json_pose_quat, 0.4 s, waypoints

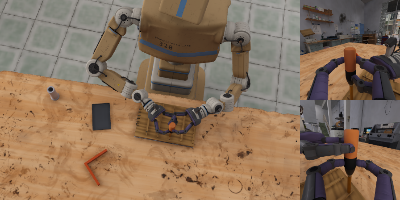R 505 32 145, 63 78 -3, 78 -63 -1, 23, tips 0 -20 130, 0 20 131. L 502 30 186, 60 -80 0, -80 -60 0, 23, tips 0 21 145, 0 -19 144. Base. Camera 995 -35 1742, -37 -4 -93, -16 99 2
{"right": {"position": [0.505, 0.032, 0.145], "rotation": [0.304, -0.648, -0.307, -0.627], "gripper": 0.023, "thumb": [0.000, -0.020, 0.130], "index": [0.000, 0.020, 0.131]}, "left": {"position": [0.502, 0.030, 0.186], "rotation": [0.315, 0.631, -0.316, 0.635], "gripper": 0.023, "thumb": [0.000, 0.021, 0.145], "index": [0.000, -0.019, 0.144]}, "base": [0.000, 0.000, 0.000]}

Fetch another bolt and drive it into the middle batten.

{"right": {"position": [0.505, 0.032, 0.143], "rotation": [0.303, -0.649, -0.307, -0.627], "gripper": 0.008, "thumb": [0.000, -0.004, 0.120], "index": [0.000, -0.005, 0.114]}, "left": {"position": [0.502, 0.030, 0.184], "rotation": [0.316, 0.633, -0.317, 0.632], "gripper": 0.009, "thumb": [0.000, -0.006, 0.132], "index": [0.000, 0.016, 0.126]}}
